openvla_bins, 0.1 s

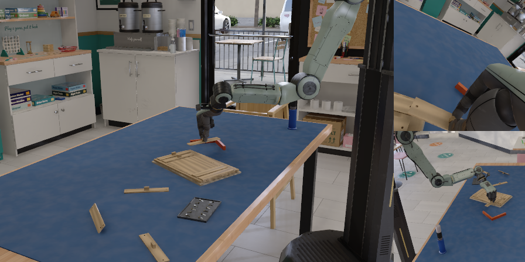R 31 26 1911, -3 94 33, -37 -32 87, 0, tips 19 45 149, 22 66 150, 8 54 76, -13 52 68. Base. Camera 637, -1 -96 -28

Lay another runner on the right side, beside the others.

117 134 114 127 125 127 0 128 128 128 128 128 128 128 128 128 128 128 128 128 128 128
